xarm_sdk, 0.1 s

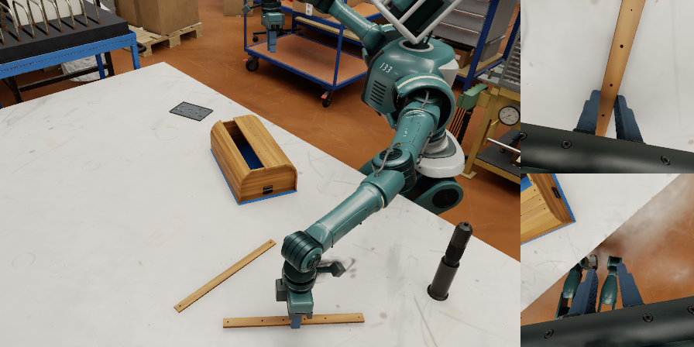R 468 -182 1041, -5 16 -99, 26 -95 -17, 27. L 388 723 780, 0 0 -100, -10 100 0, 21. Base. Camera 451 1278 1586, 3 -80 -60, -100 -4 1
right.set_servo_cartesian([467.9, -181.9, 1040.8, -170.4, 0.0, 15.6])
right.set_gripper_position(210)
left.set_servo_cartesian([388.4, 723.4, 780.3, -180.0, -0.1, -174.4])
left.set_gripper_position(164)
base.move(0.0, 0.0, 0.0)

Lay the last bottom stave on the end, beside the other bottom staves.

right.set_servo_cartesian([467.8, -182.0, 1040.8, -170.5, 0.0, 15.5])
left.set_servo_cartesian([390.8, 713.5, 805.3, -180.0, -0.1, -174.3])
left.set_gripper_position(155)
base.move(0.0, 0.2, 0.0)
